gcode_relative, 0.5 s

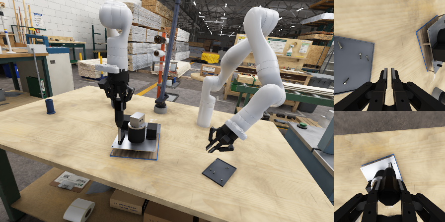R 554 -14 246, -2 1 -100, -7 -100 -1, 34. L 469 386 96, 0 -50 -87, -25 -84 49, 8. Camera 1110 328 501, -89 -22 -39, -28 95 10

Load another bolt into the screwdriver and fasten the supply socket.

T1 G91 G1 X0.0 Y0.0 Z0.0 A0.0 B0.0 C0.0 S24.1
T2 G91 G1 X-0.1 Y11.7 Z-3.1 A5.7 B8.3 C18.1 S9.0
